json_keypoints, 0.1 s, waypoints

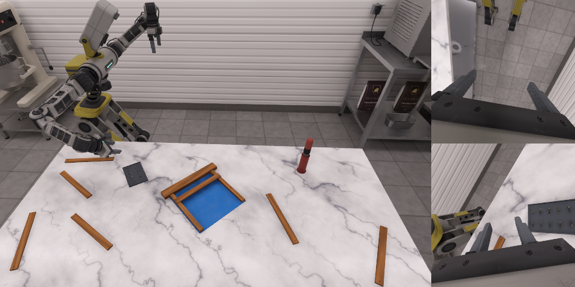R 292 -507 132, 25 69 -68, 70 -61 -36, 50. L 394 83 419, 0 0 -100, 0 100 0, 110. Base. Camera 887 -1428 987, -7 75 -65, 100 9 -1
{"right": {"points": [261.8, -589.6, 213.5, 267.7, -485.5, 144.6, 316.9, -528.3, 119.6]}, "left": {"points": [394.3, 82.9, 539.1, 394.6, 147.7, 419.0, 393.9, 17.7, 419.2]}, "base": [0.0, 0.0, 0.000]}

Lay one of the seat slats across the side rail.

{"right": {"points": [194.2, -644.2, 184.5, 228.0, -552.1, 107.1, 249.1, -611.5, 77.1]}, "left": {"points": [394.8, 84.0, 537.5, 394.9, 148.9, 417.5, 394.3, 18.9, 417.6]}, "base": [-0.4, 0.0, 0.000]}
